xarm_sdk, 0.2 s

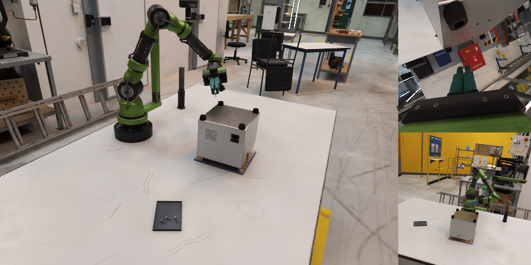R 357 69 261, 43 -86 -28, 90 37 24, 6. Camera 752 -830 563, -40 80 -45, 88 47 5
arm.set_servo_cartesian([356.7, 69.4, 261.5, 140.0, 68.4, 74.3])
arm.set_gripper_position(53)

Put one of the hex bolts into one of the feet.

arm.set_servo_cartesian([355.9, 115.6, 249.7, 142.6, 78.8, 79.1])
arm.set_gripper_position(0)
